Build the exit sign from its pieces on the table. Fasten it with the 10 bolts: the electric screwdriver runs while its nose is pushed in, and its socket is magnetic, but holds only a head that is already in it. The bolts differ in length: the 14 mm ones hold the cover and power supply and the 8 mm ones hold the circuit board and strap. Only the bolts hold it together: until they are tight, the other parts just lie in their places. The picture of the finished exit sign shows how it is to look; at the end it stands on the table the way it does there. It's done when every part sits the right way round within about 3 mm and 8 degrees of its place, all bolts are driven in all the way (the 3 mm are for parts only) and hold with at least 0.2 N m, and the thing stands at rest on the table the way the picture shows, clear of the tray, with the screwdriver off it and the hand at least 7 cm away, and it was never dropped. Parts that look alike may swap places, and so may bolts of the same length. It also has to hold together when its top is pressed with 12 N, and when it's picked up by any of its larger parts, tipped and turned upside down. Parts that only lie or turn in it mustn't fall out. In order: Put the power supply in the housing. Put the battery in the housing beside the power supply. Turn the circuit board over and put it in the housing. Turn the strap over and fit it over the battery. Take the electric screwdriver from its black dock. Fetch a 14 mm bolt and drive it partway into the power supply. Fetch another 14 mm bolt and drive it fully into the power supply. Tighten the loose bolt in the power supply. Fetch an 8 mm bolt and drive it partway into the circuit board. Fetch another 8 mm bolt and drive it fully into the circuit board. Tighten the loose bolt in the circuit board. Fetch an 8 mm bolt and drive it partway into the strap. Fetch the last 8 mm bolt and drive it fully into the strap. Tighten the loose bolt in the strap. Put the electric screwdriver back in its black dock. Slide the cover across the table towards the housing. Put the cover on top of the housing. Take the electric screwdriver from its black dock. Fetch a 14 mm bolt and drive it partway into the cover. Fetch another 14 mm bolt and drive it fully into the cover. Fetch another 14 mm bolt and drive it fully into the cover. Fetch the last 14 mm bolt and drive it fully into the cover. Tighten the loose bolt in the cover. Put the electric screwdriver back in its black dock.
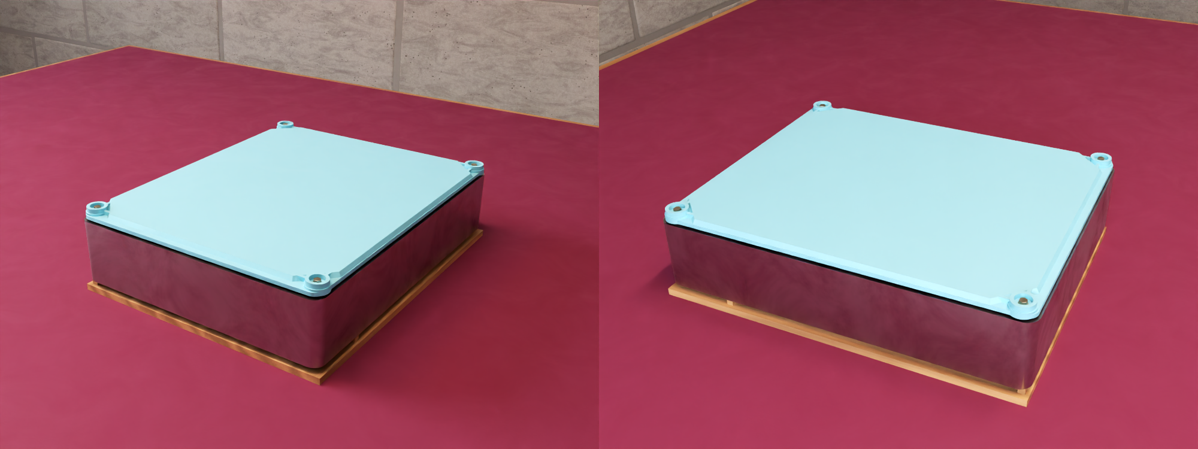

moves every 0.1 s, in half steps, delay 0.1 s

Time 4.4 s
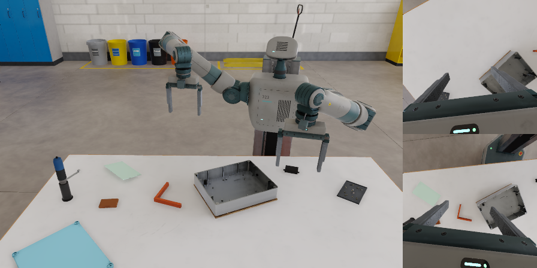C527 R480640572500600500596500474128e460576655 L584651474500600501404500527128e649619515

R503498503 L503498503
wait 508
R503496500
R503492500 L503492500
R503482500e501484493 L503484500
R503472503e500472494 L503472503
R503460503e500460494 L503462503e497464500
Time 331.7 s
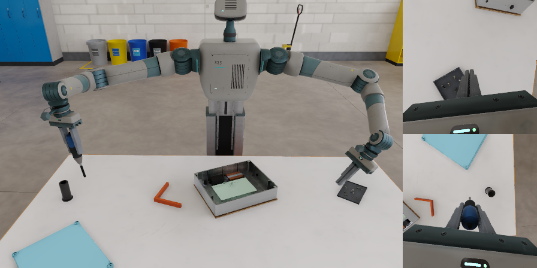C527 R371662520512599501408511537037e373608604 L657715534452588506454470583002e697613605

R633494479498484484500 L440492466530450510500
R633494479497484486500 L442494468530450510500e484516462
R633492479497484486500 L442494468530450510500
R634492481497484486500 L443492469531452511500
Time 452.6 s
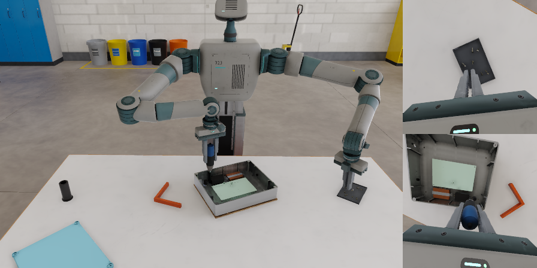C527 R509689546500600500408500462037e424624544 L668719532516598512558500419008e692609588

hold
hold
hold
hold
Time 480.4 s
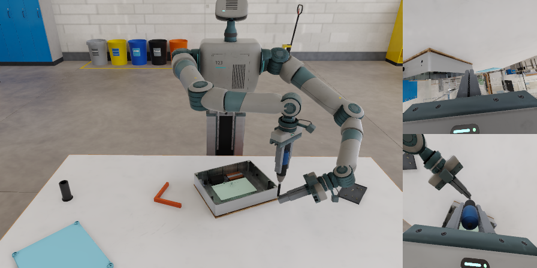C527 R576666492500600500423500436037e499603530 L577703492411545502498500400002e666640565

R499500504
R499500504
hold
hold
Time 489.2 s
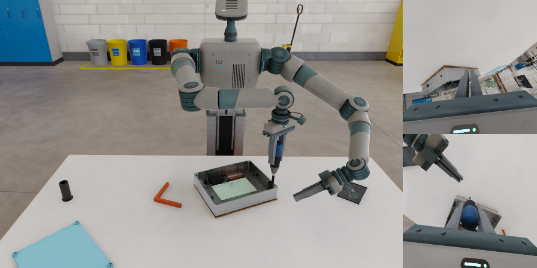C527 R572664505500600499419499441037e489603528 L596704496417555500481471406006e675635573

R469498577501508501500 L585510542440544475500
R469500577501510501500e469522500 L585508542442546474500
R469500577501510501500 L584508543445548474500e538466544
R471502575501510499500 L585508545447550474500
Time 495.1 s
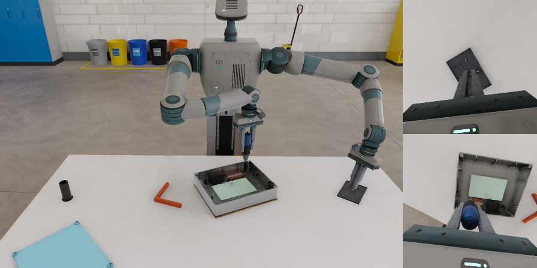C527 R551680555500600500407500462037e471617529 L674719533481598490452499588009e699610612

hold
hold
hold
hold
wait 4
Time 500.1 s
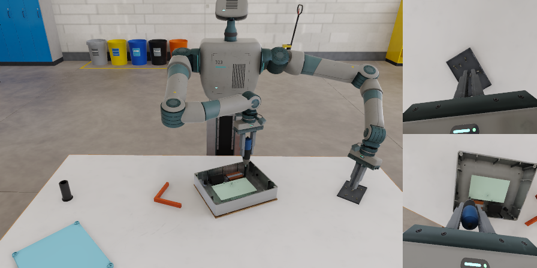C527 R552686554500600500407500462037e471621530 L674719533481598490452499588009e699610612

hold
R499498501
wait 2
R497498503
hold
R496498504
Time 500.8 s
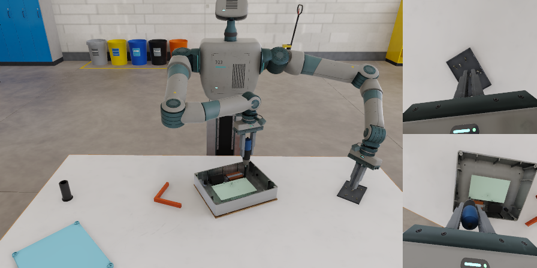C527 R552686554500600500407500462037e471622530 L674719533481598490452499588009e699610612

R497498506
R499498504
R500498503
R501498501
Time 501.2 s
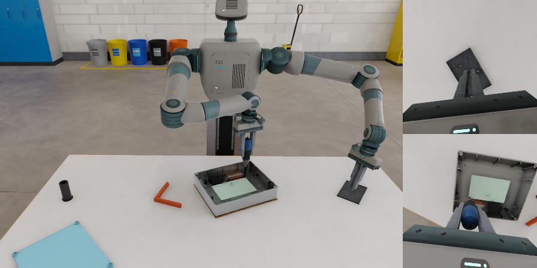C527 R552686554500600499407500462037e471622530 L674719533481598490452499588009e699610612

R500500500
hold
R499498499
R497498500
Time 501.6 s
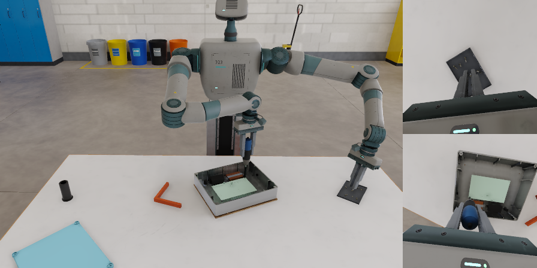C527 R552686554499600500407499462037e471621530 L674719533481598490452499588009e699610612

R496498501
R496498504
R497498506
hold
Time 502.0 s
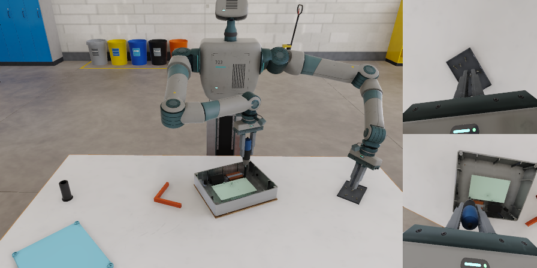C527 R552686554500600500407500462037e470622530 L674719533481598490452499588009e699610612

R500498503
hold
hold
hold
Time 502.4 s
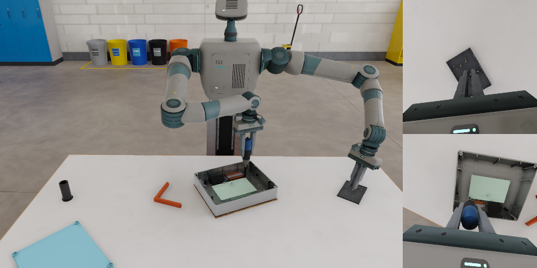C527 R552686554500600499407500462037e471622530 L674719533481598490452499588009e699610612

R499500501
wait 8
R499498501
R499496501
R500494503
hold
R500492503
Re500492497
hold
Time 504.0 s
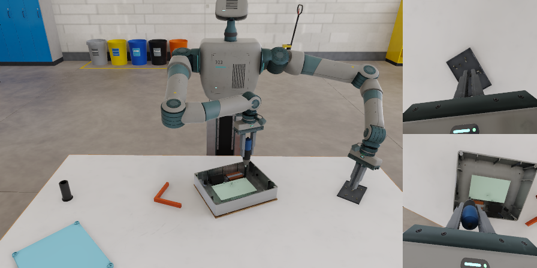C527 R552686554500600500407500462037e471622530 L674719533481598490452499588009e699610612

hold
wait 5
R497498503
hold
R496498501
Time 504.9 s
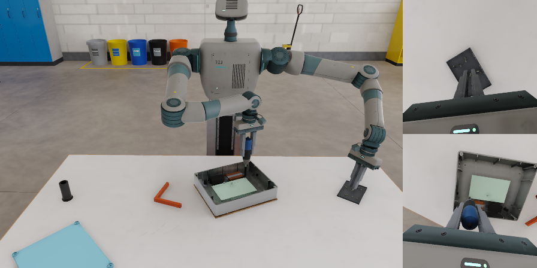C527 R552686554500600500407500462037e471621530 L674719533481598490452499588009e699610612

R496498501
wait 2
R497496503
R496496504
hold
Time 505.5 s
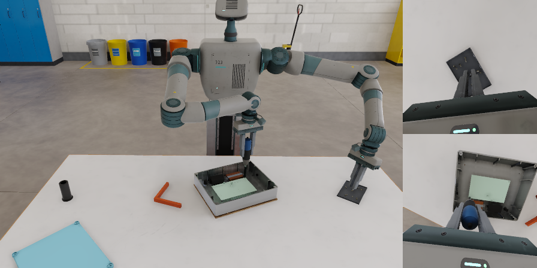C527 R552686554500600500407500462037e471621530 L674719533481598490452499588009e699610612

R499496504
hold
R503498503
R503498500
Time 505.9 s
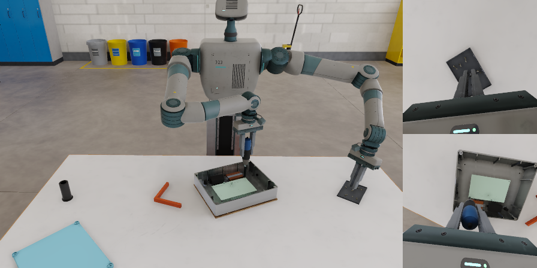C527 R552686554500600500407500462037e471621530 L674719533481598490452499588009e699610612

R501498499
hold
R496498499
hold
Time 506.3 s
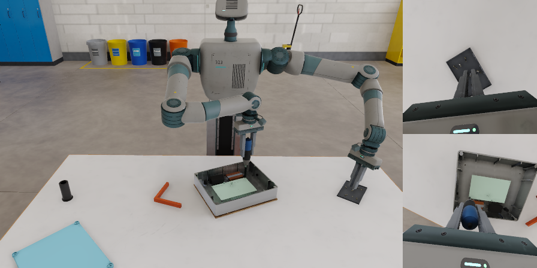C527 R552687554500600500407500462037e471621530 L674719533481598490452499588009e699610612

R494496503
R494496506
hold
R497496506
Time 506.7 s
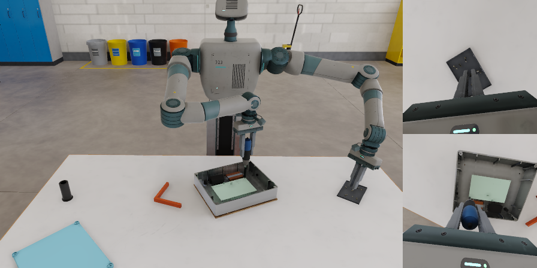C527 R552687554500600500407500462037e470621530 L674719533481598490452499588009e699610612

R499496504
R500496503
hold
R500496500
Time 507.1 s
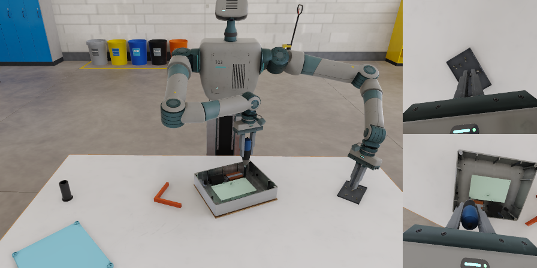C527 R552687554500600500407500462037e471621530 L674719533481598490452499588009e699610612

hold
hold
hold
hold
hold
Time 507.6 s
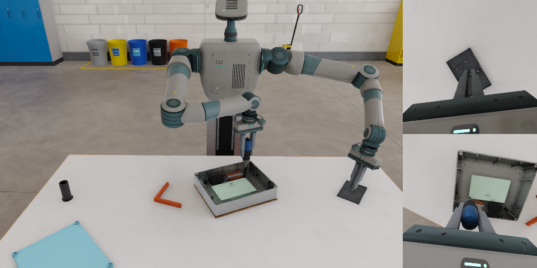C527 R552687554500600500407500462037e471621530 L674719533481598490452499588009e699610612

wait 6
R499498501
hold
R499500501
hold
R497500503
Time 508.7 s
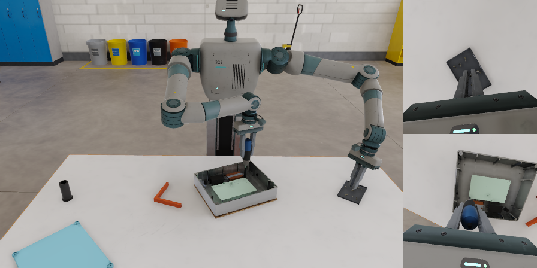C527 R552687554500600500407500462037e471621530 L674719533481598490452499588009e699610612

R497500503
R497502503
hold
R499496501
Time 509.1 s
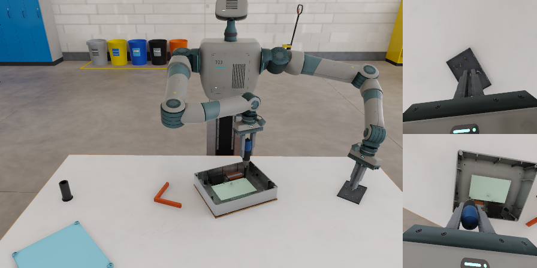C527 R552688554500600500407500462037e471622530 L674719533481598490452500588009e699610612

hold
hold
hold
hold
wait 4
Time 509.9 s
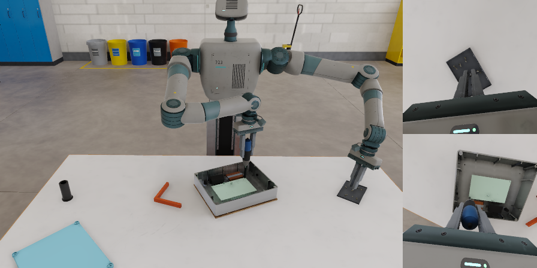C527 R552687554500600500407500462037e471622530 L674719533481598490452499588009e699610612

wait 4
R499496501
hold
R497498500
R497498503
R496498504
R497498506
R499498507
R501498504
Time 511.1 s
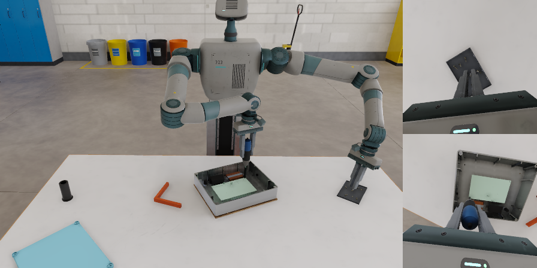C527 R552687554500600499407500462037e470622530 L674719533481598490452499588009e699610612

R501498501
R501498499
hold
R499498499
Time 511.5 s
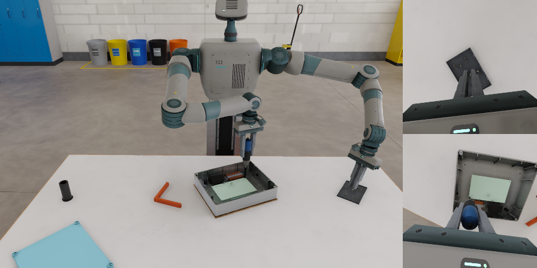C527 R552687554499600500407499462037e471622530 L674719533481598490452499588009e699610612

hold
R496496501
hold
R496498504
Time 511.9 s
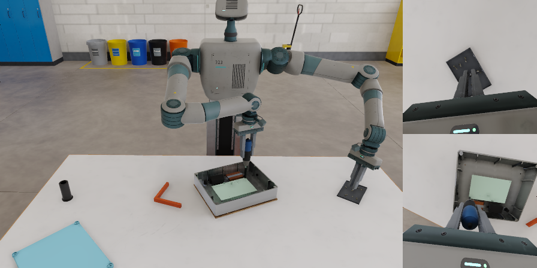C527 R552688554500600500407500462037e471622530 L674719533481598490452499588009e699610612

hold
R499498504
hold
hold
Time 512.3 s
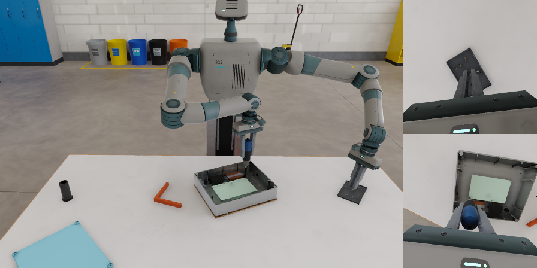C527 R552688554500600500407500462037e470622530 L674719533481598490452499588009e699610612

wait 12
R499500501
R499506501
R499508501
R500508503
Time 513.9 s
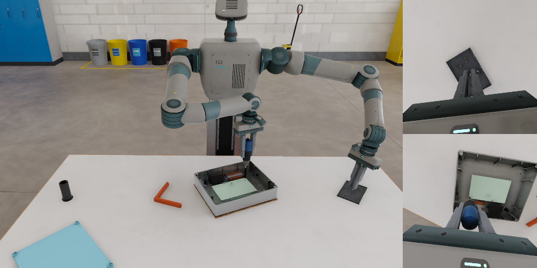C527 R552688554500600500407500462037e471622530 L674719533481598490452499588009e699610612

hold
hold
hold
hold
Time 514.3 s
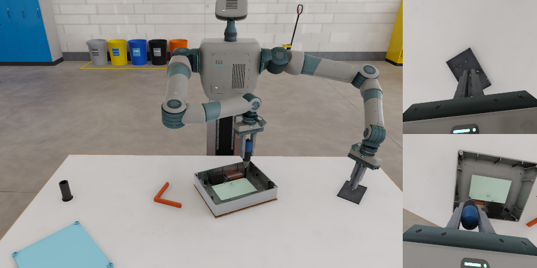C527 R552688554500600499407499462037e471622530 L674719533481598490452499588009e699610612

hold
hold
hold
hold
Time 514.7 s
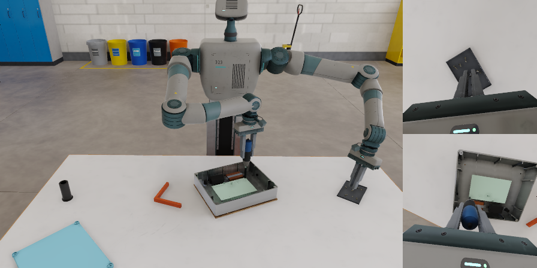C527 R552688554499600499407499462037e471622530 L674719533481598490452499588009e699610612

hold
hold
hold
hold
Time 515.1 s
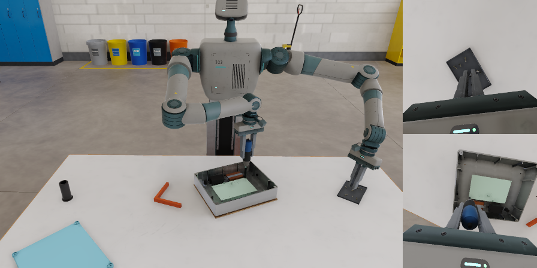C527 R552688554499600499408499462037e472622530 L674719533481598490452499588009e699610612

hold
hold
hold
hold
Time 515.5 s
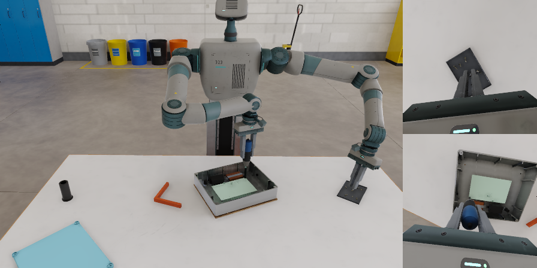C527 R552688554499600499408499462037e471622530 L674719533481598490452499588009e699610612

hold
hold
hold
hold
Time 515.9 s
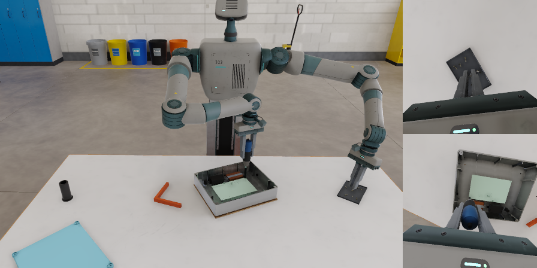C527 R552689554499600499408499462037e471622530 L674719533481598490452499588009e699610612

hold
hold
hold
hold
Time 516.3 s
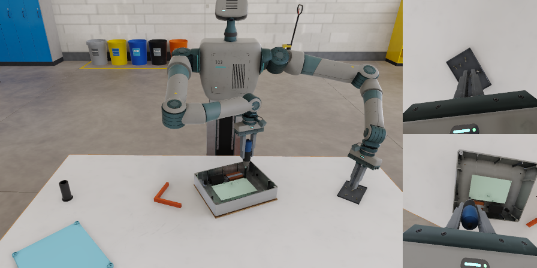C527 R552689554499600499408499462037e471622530 L674719533481598490452499588009e699610612

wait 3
R497498503
R497496503
hold
R499498501
R499498501
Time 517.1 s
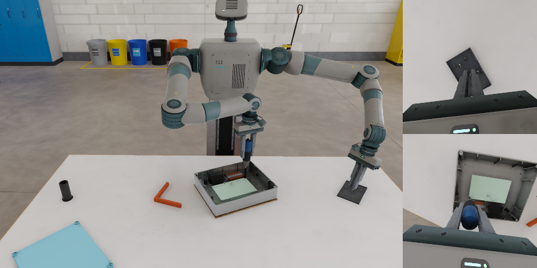C527 R552688554500600499407500462037e471622530 L674719533481598490452499588009e699610612

hold
hold
hold
hold
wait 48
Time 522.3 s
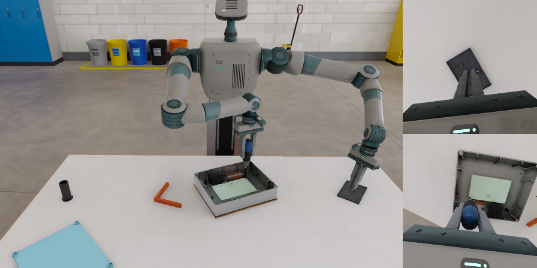C527 R552688554500600500407500462037e471622530 L674719533481598490452499588009e699610612

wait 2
R497494503
R497490503 L497498503
R497486503 L497502503
R499484501 L494506503
R499484501 L496510501
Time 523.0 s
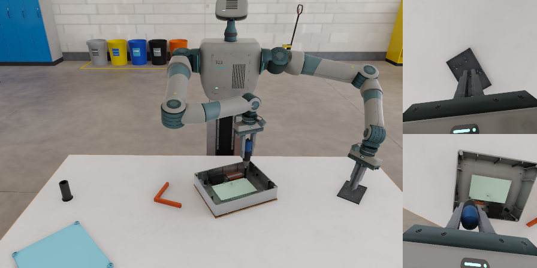C527 R552688554500600500407500462037e471622530 L674719533481598490452499588009e699610612

R499486501 L496512501499500499500
R499486501 L496512499
R497486503 L496512499
R499484504 L496508499
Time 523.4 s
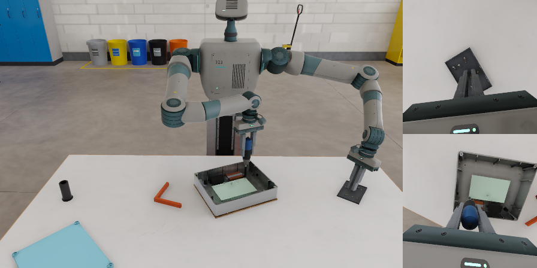C527 R552686554500600500407500462037e471621530 L673721533482598490452500588009e699611612

R499482504 L497506500
R499478504
R499476504
R497474506
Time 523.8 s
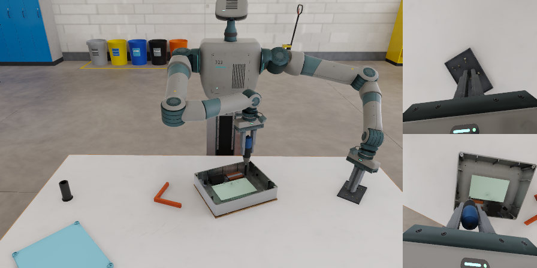C527 R552683554500600500407500462037e471619530 L673723533482598490452500588009e699612611

R497472506
R496474507
R496480507
R497486506
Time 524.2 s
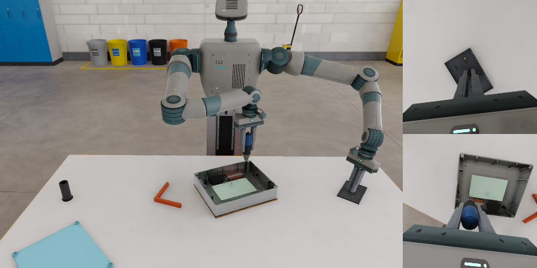C527 R552680555500600500407500462037e472617529 L673723533482598490452500588009e699612611

hold
hold
hold
hold
hold
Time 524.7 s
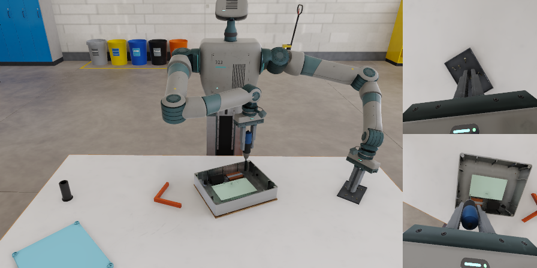C527 R552678555500600500407500462037e472616529 L673723533482598490452500588009e699612611

hold
L497500503
hold
L497502503
L499502501
L499502501
L499502501
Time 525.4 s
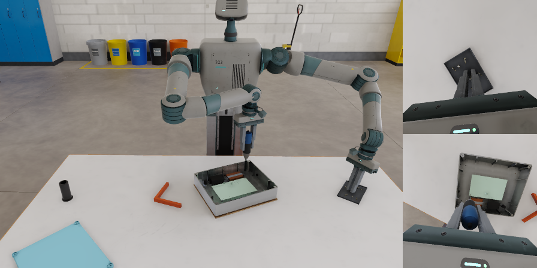C527 R552678555500600500407500462037e472616529 L673724533482598490452500588009e699612611

hold
R497496503 L499500501
L497500503
L496502501
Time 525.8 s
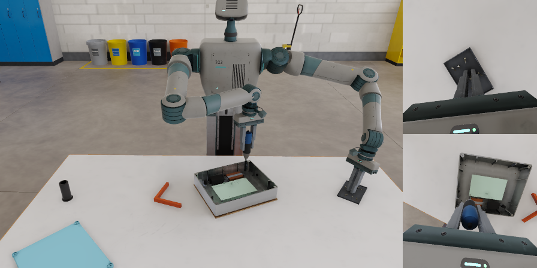C527 R552678555500600500407500462037e472616529 L673724533482598490452500588009e698613610

hold
L497498503
hold
hold
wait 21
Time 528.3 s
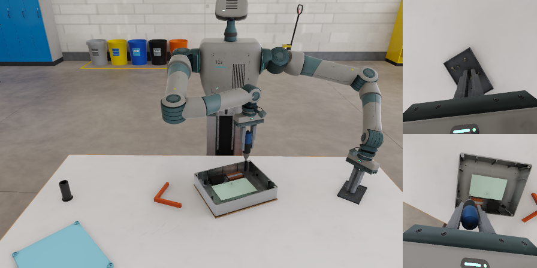C527 R552678555500600500407500462037e472616529 L673724533482598490452500588009e698613610

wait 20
L499496501
L500496503
hold
hold
hold
L499498501500500500497
hold
hold
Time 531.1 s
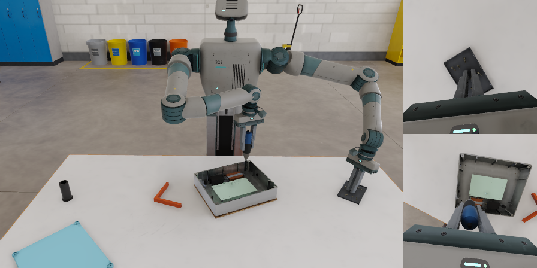C527 R552678555500600500407500462037e472616529 L673724533482598490452500588009e699613611

L499496501499500499497
hold
hold
hold
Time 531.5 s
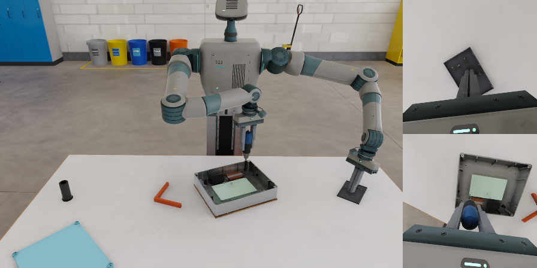C527 R552678555500600500407500462037e472616529 L673724533482598490452500588001e699613611

hold
L499498501500500500506
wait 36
R499494501 L497494503
R499482501 L493474501503494503500
R499466501 L484454496504484507500
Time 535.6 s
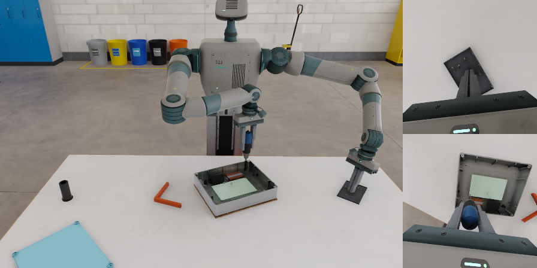C527 R552678555500600500407500462037e472616529 L673724533482598490452500588002e699613611

R500446500500498500500 L462450485510464515500
R504434493500496500500 L436462474516446524500
R511440472500492500500 L413476465521436530500
R517454449500490500500 L406482461526430534500
